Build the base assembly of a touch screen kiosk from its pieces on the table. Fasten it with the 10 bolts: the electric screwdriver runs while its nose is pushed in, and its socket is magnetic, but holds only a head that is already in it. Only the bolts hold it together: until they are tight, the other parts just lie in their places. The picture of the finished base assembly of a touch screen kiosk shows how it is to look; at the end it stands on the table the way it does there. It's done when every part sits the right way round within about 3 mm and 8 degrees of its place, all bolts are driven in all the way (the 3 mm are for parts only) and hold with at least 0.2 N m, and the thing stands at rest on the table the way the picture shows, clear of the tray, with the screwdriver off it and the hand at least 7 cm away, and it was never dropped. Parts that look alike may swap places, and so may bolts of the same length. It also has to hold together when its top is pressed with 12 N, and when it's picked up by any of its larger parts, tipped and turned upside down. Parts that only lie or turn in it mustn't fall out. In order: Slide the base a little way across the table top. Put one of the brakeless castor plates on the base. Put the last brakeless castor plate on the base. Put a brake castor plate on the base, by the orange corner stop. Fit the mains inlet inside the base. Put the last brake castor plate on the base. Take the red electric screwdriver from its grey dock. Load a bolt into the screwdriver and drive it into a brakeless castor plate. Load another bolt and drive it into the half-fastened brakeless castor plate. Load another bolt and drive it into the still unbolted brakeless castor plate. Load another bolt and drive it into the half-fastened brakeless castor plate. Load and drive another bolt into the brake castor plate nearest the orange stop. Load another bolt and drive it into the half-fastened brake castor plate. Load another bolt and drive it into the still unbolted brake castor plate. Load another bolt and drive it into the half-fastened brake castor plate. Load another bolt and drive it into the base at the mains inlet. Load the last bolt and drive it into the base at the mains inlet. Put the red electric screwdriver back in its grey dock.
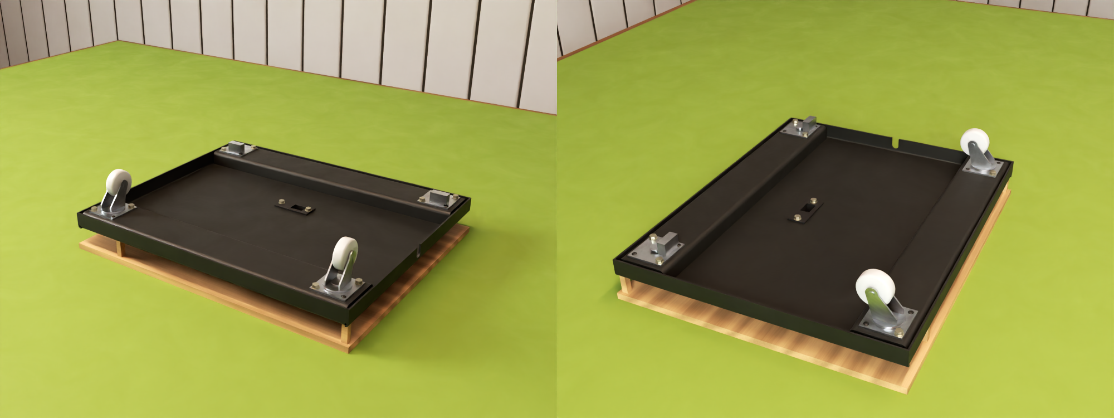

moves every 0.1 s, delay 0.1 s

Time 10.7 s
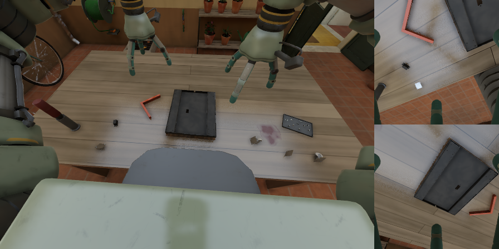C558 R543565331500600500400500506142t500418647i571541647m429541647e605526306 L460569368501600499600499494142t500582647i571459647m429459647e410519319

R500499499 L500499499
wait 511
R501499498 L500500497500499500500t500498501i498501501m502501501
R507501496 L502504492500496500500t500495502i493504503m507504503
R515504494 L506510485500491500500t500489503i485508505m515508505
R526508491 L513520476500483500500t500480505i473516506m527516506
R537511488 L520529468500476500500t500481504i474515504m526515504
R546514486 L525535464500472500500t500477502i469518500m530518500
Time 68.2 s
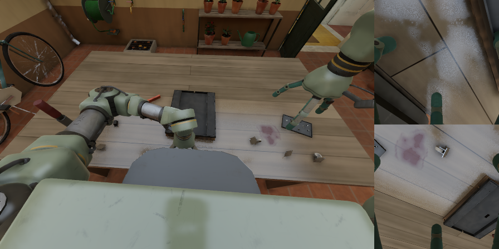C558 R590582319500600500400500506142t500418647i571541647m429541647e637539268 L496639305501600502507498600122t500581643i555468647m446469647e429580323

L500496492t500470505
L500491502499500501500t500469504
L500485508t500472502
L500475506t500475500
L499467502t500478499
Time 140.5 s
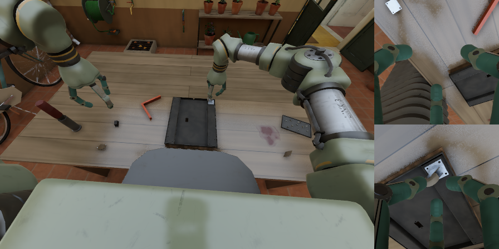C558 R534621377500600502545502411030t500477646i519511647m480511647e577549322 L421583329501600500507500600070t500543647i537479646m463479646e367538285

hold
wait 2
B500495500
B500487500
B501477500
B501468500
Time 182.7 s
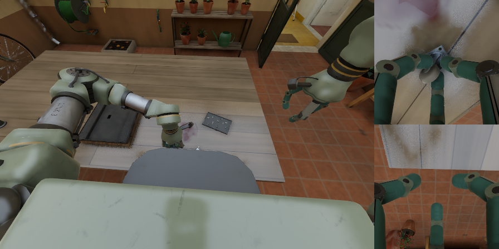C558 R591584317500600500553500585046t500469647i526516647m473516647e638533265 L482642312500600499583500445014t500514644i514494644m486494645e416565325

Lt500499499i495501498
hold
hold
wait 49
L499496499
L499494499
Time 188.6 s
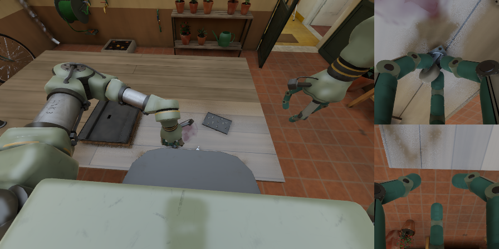C558 R591584317500600500553500585046t500469647i526516647m473516647e638533265 L483636313500600499583500445014t500514644i514494645m486494645e416561326

hold
hold
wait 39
L496498500
L489497500500498499500
L478495501501496499500
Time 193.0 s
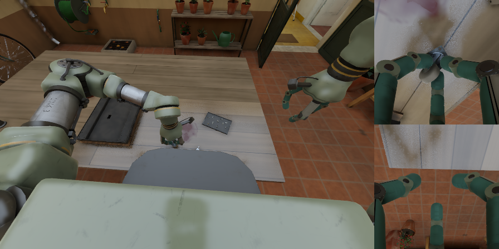C558 R591584317500600500553500585046t500469647i526516647m473516647e638533265 L483633313500600499583500445014t500514644i514494645m486494645e416558326

L464492501501492500500
L453490503501490500500
L445490504501487500500
L441490504501487500500
L440491503501486500500
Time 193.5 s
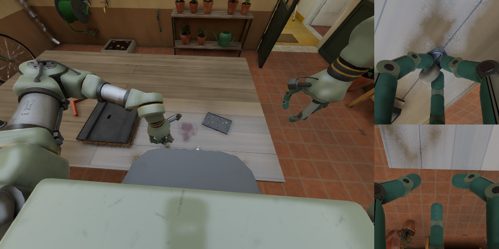C558 R591584317500600500553500585046t500469647i526516647m473516647e638533265 L469631314500600500589500454014t500514644i514494645m486494645e401555320

L440490503501486500500
L440490504501486500500
L440488505501487500500
L440487506501487501500
L441488505501487501500
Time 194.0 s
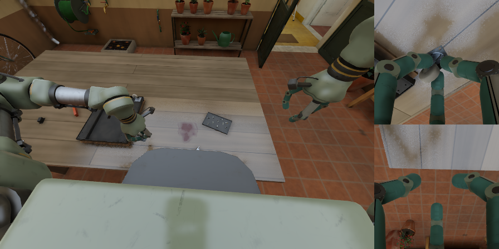C558 R591584317500600500553500585046t500469647i526516647m473516647e638533265 L442626316501600501597500474014t500514644i514494645m486494645e373550296

L442489505502487501500
L450494503501489500500
L463502502501491500500
L477509501
L489512500
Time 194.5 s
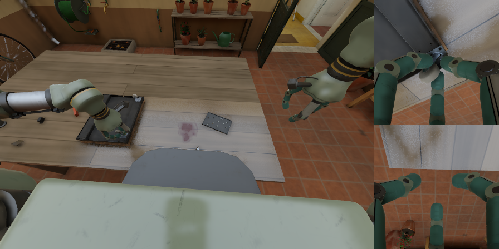C558 R591584318500600500553500585046t500469647i526516647m473516647e638533266 L422624318500600503599500489014t500514644i514494645m486494645e364549281

L496509501
hold
hold
hold
L500499498
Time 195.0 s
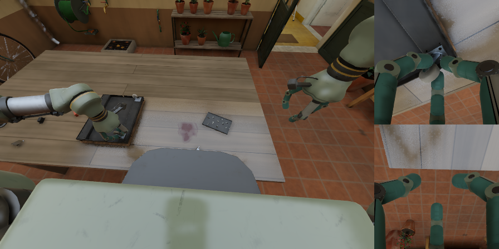C558 R591584318500600500553500585046t500469647i526516647m473516647e638533266 L419628318500600503600500491014t500514644i514494645m486494645e363550279

hold
L500499499500499500500
hold
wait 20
L500500499
L500503499
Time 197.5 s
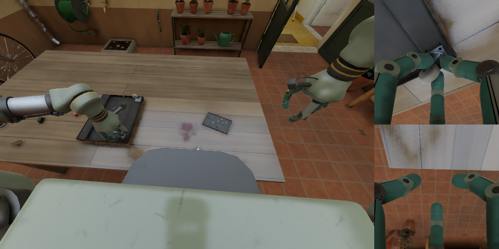C558 R591584318500600500553500585046t500469647i526516647m473516647e638533266 L419628318500600503600500492014t500514644i514494645m486494645e363550279

L500507499500500501500
L500510499
L500511499
L499508500
L499505500
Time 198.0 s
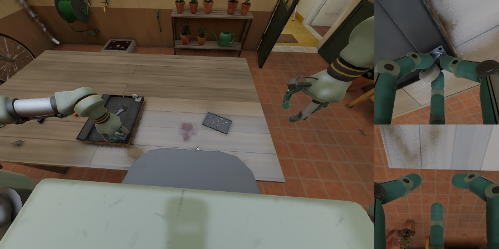C558 R591584318500600500553500585046t500469647i526516647m473516647e638533266 L419631318499600503600501492014t500514644i514494645m486494645e363551280

hold
L500500500
L500499499
L500499498
L501499498
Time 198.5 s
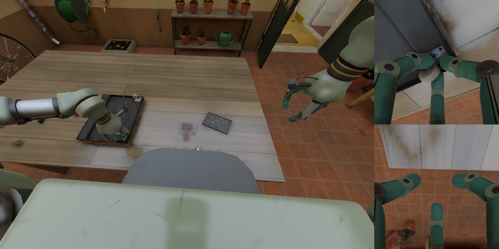C558 R591584318500600500553500585046t500469647i526516647m473516647e638533266 L419632319499600503600501492014t500514644i514494645m486494645e363552281

hold
L502499499t500499500i495501498m505501498
L502500499
hold
L501501500t500499500i496501499
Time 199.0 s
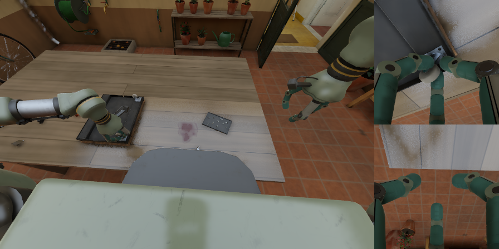C558 R591584318500600500553500585046t500469647i526516647m473516647e638533266 L420633318499600503600501492011t500513644i512494644m488494644e364552281

L500501500
Lt500501501i498500500m502500500
L499500499t500500501i497501499m504501499
hold
Lt500502501i500499500m502500500
L500500499t500506501i504497501m497497501
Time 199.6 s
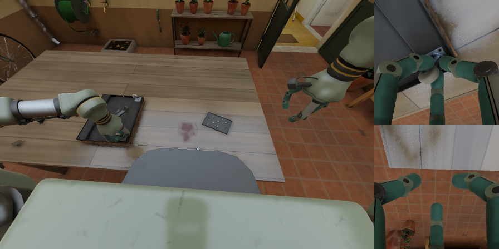C558 R591584318500600500553500585046t500469647i526516647m473516647e638533266 L419633319499600503600501492010t500513645i511495644m488494645e364552281

Lt500508502i507495502m494495502
hold
hold
L500498499t500503500i503498501m496498501
L500496499
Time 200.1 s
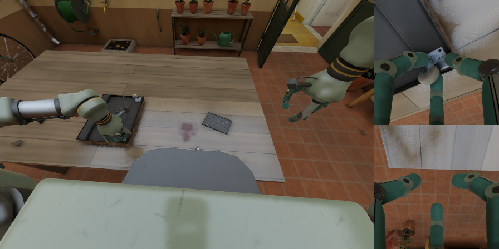C558 R591584318500600500553500585046t500469647i526516647m473516647e638533266 L420633319499600503600501492025t500521647i518490646m482490646e364552281

L500492499m498499500
L501485498i501499500
L501479498
L500477498e500488500
L500479499
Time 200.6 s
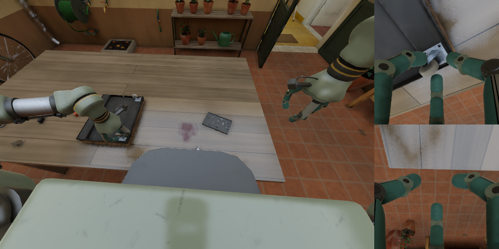C558 R591584318500600500553500585046t500469647i526516647m473516647e638533266 L420629318499600503600501492030t500523646i520489647m480489647e363551280

L500486499
hold
hold
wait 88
L500498499
L499494499
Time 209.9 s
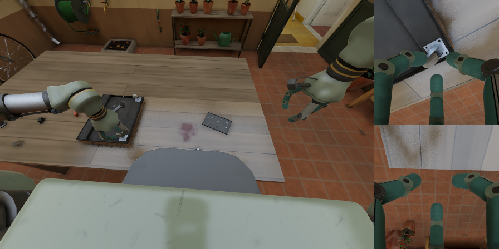C558 R591584318500600500553500585046t500469647i526516647m473516647e638533266 L420625318499600503600501492030t500523646i520489647m480489647e363549280

L499489499
L499483499
L499481499
L499482499
L500486499
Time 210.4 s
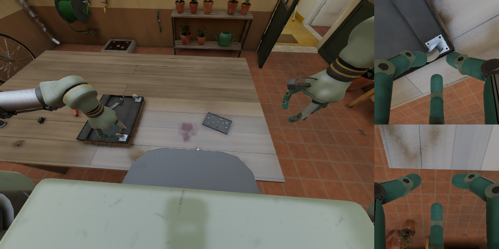C558 R591584318500600500553500585046t500469647i526516647m473516647e638533266 L419619318499600503600501492030t500523646i520489647m480489647e362547278

hold
hold
L500498499
hold
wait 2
B500502500
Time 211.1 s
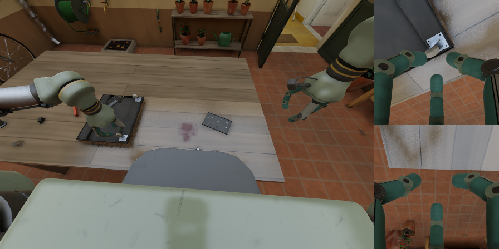C558 R591584318500600500553500585046t500469647i526516647m473516647e638533266 L419617318499600503600501492030t500523646i520489647m480489647e362546278

B500512500
B501526500
L496500499500500500500 B501536500
B501536500
B500526500
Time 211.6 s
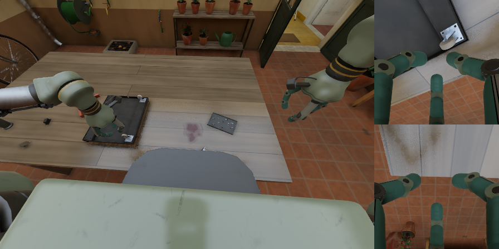C558 R590584318500600500553500585046t500469647i526516647m473516647e639533266 L418617318499600503600502492030t500523646i520489647m480489647e363546278

hold
hold
hold
hold
hold
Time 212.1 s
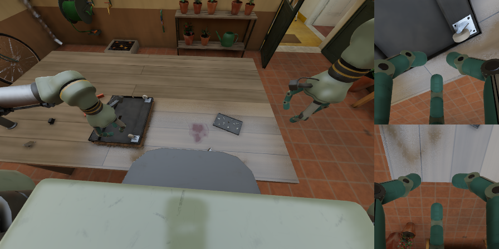C558 R592585318499600500553500585046t500469647i526516647m473516647e637533265 L420617318498600503600502492030t500523646i520489647m480489647e361546279

hold
L496501499
hold
hold
hold
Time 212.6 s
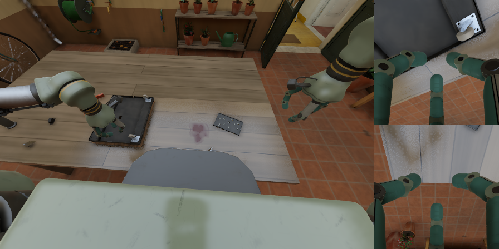C558 R591584318500600500553500585046t500469647i526516647m473516647e639533266 L420618318499600503600502492030t500523646i520489647m480489647e363546278

hold
hold
hold
hold
hold
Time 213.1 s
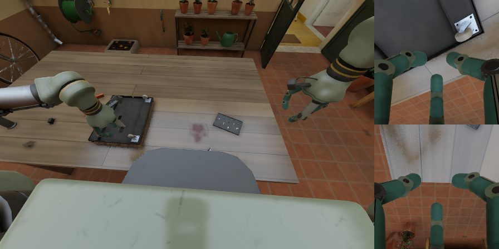C558 R591584318500600500553500585046t500469647i526516647m473516647e638533266 L419617318498600503600502492030t500523646i520489647m480489647e363546278

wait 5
L502499499t500501500i501499500m499499500
L508500498500498499500
L517501497500495498500t500504500i504498500m496498500
L532502494500491497500t500504500
L546503492499488496500t500505500i504498500m496498500
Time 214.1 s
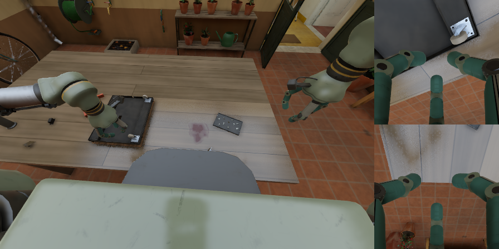C558 R591584318500600500553500585046t500469647i526516647m473516647e638533266 L424618318500600503600500496036t500526646i522487647m477487647e364546282

L557504490499485495500t500505500i504497500m496497500
L563506488499484494500t500505500i504498500m496497500
L566506487499483494500t500506500i506497500m495497500
L566506486498483494500i504498500m496498500
L565505485498483494500t500506500i506496500m494497500
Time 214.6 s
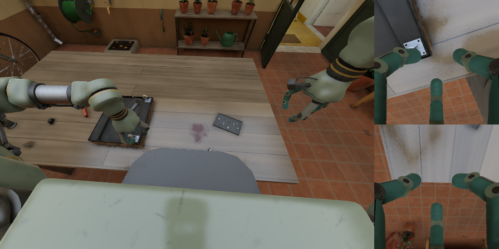C558 R591584318500600500553500585046t500469647i526516647m473516647e638533266 L446620314506600502598494516049t500533646i528484647m472484647e374550297

L564505485498483494500e549521543
L564505486498483493500t500507500i506496500m493496500
L564505487497484493500t500504500i504498500m496498500
L563506488497484494500t500507500i506497500m494496500
L562506488497484494500t500504500i504498500m496498500
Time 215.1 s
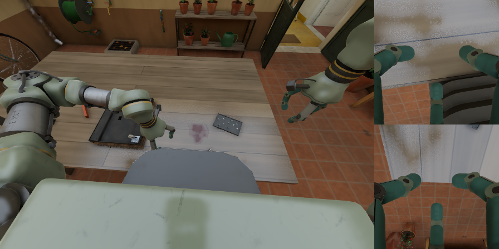C558 R591585317500600500553500585046t500469647i526516647m473516647e638534265 L476624309515599501590486541067t500542646i535479647m464480647e399563318

L562506487496483494500t500507500i507496500m493496500
L562505487496483494500t500504500i504498500m496498500
L561504487496483494500t500507500i506496500m494496500
L561503487496484494500t500504500i504498500m496498500
L562505486496484494500t500505500i505497500m496497500
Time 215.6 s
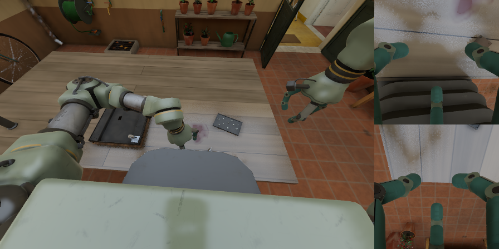C558 R591585317500600500553500585046t500469647i526516647m473516647e638534265 L502627304522598500576483562084t500550646i543475647m457475647e423574325

L564506485495484494500
L564509484495484495500i502499500m498499500
L562510485495484495500
L555511487496486495500
L545512490497488495500
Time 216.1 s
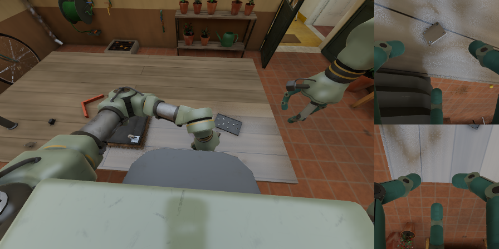C558 R591585317500600500553500585046t500469647i526516647m473516647e638533265 L526630299528596499561483578090t500553646i546474647m455474647e443582325

L529514493498492497500
L516517496e511514494
L505518498e503507498
L500519499e498503501
L499516501500500499500
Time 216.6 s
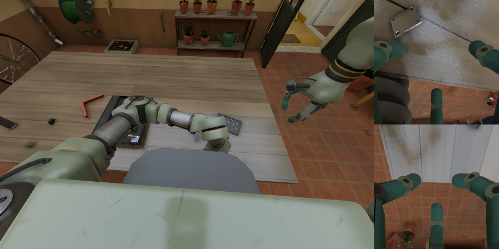C558 R591584317500600500553500585046t500469647i526516647m473516647e638533266 L536637297531595499553484583090t500553646i546474647m454474647e453589322

L499513503
L499508506
L499504509
L500501511
L501499513
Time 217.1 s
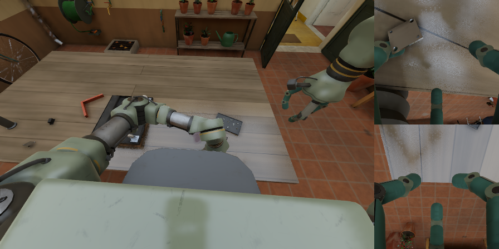C558 R591584317500600500553500585046t500469647i526516647m473516647e638533266 L536641299532595498553484583090t500553646i546474647m454474647e452590321

L501498513
L500498513
L500498513
L500498513
L500497509
